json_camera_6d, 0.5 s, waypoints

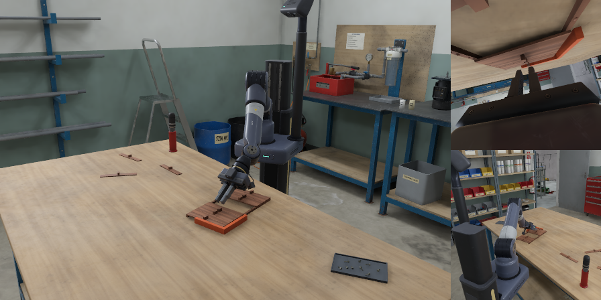R -16 179 1452, -51 72 -46, 79 19 -58, 14. Base. Camera 660, 0 -95 -30
{"arm": {"position": [-0.016, 0.179, 1.452], "rotation": [0.331, 0.662, 0.673, 0.793, 0.191, -0.578], "gripper": 0.014}, "base": [0.000, 0.000, 0.000]}

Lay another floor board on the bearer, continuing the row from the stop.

{"arm": {"position": [-0.034, 0.149, 1.457], "rotation": [0.425, 0.696, 0.579, 0.710, 0.141, -0.690], "gripper": 0.031}, "base": [0.000, 0.000, 0.000]}
